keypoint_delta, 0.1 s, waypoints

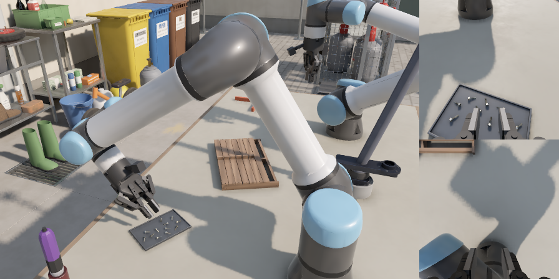R 382 431 1331, 0 100 0, -8 0 100, 30. L -176 617 770, 63 67 -39, -53 0 -85, 22. Camera 1454, -1 47 88, 100 2 0

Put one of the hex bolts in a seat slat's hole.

R502500500496500501497499501 L500520513501476476508477472
